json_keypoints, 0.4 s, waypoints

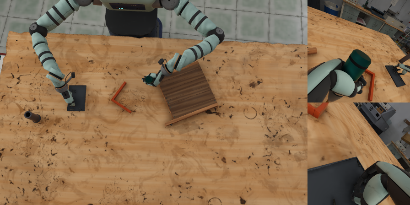R 674 -282 1, 0 1 -100, 92 38 0, 0, tips 14 33 90, 16 44 91, 6 36 59. L 577 111 160, -21 -89 -41, -90 2 43, 0, tips 12 -43 100, 19 -40 102, 4 -31 96. Base. Camera 1035 175 1466, -25 -1 -97, -5 100 1
{"right": {"points": [674.7, -282.9, 121.5, 665.2, -285.9, 1.5, 683.7, -278.2, 1.5], "thumb": [14.4, 32.7, 90.2], "index": [15.9, 43.9, 91.3], "middle": [5.7, 36.5, 58.6]}, "left": {"points": [602.0, 216.8, 209.6, 567.8, 110.7, 164.0, 585.9, 110.4, 155.5], "thumb": [12.0, -42.5, 99.8], "index": [18.6, -39.8, 102.2], "middle": [4.2, -31.2, 96.3]}, "base": [0.0, 0.0, 0.000]}

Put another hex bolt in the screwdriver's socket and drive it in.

{"right": {"points": [674.8, -282.6, 121.4, 665.3, -285.7, 1.4, 683.8, -278.1, 1.4], "thumb": [14.0, 33.8, 89.3], "index": [15.8, 42.4, 90.4], "middle": [5.7, 36.4, 58.4]}, "left": {"points": [563.9, 248.5, 206.3, 537.5, 134.9, 176.3, 557.0, 133.3, 171.9], "thumb": [15.9, -51.2, 96.9], "index": [16.2, -29.9, 96.8], "middle": [4.2, -30.0, 95.8]}}
